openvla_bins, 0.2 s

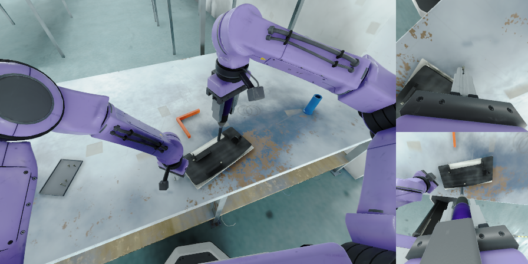R 71 -55 487, -1 61 80, 79 -48 38, 37. L -82 167 677, 2 58 81, -92 -30 24, 2. Base. Camera 658, 0 -62 -79

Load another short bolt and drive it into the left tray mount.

128 128 128 128 128 128 2 128 124 124 128 128 128 14 128 128 128
